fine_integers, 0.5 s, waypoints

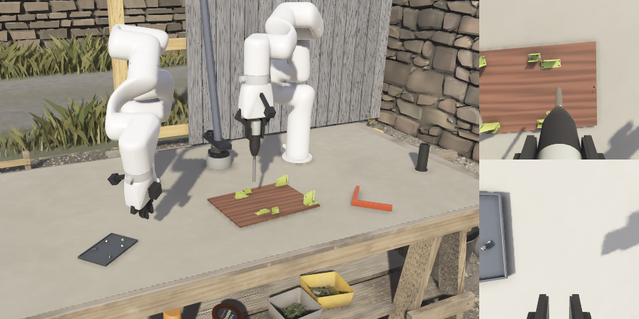R 454 -422 97, -36 16 -92, -57 74 36, 16. L 428 -60 280, 0 -1 -100, 0 -100 1, 34. Camera 1772 -748 765, -84 40 -36, 43 91 1
45387,-42158,9669,9594,-26563,-4067,1600,42833,-5984,27973,31357,-36,8,3430

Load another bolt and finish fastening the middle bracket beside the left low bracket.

44673,-47667,7371,688,-27524,-1250,1600,42833,-5983,28073,31357,-38,20,1989
